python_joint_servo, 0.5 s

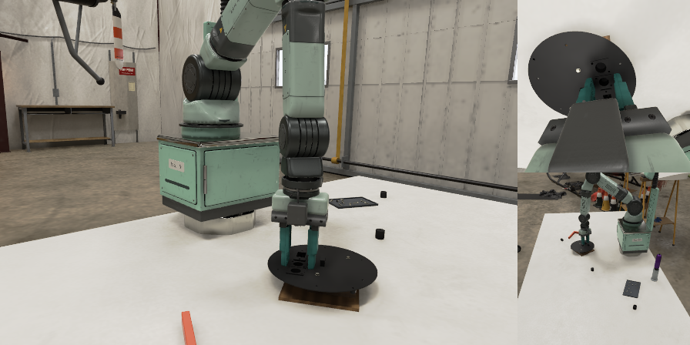R joints 7 49 -3 124 22 7 25, 372 -91 809, 0 0 -100, -82 -57 0, 37. Camera 806 -572 1091, -74 65 -19, 66 75 2
arm.servo_j([0.119, 0.863, -0.055, 2.162, 0.382, 0.129, 0.436])
arm.gripper.move(0.037)

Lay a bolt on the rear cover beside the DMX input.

arm.servo_j([0.035, 0.812, -0.082, 2.172, 0.395, 0.174, 0.472])
arm.gripper.move(0.022)
